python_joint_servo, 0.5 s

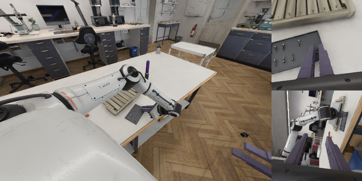R joints 54 65 -80 85 -4 71 -25, 433 -177 980, 0 100 0, 1 0 -100, 46. L joints 82 8 -126 69 73 -98 -24, 492 267 782, 2 77 -64, 100 -3 0, 10. Torso joints 363. Base. Head 38 42. Camera 135 52 1338, 58 46 -67, 62 -78 0
right.servo_j([0.950, 1.142, -1.396, 1.486, -0.078, 1.236, -0.441])
right.gripper.move(0.046)
left.servo_j([1.423, 0.144, -2.199, 1.202, 1.272, -1.705, -0.417])
left.gripper.move(0.010)
torso.move(0.363)
base.move(0.000, 0.000, 0.000)
head.move(0.670, 0.736)

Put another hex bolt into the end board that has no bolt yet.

left.servo_j([1.426, 0.155, -2.208, 1.242, 1.247, -1.687, -0.407])
left.gripper.move(0.007)
head.move(0.673, 0.736)
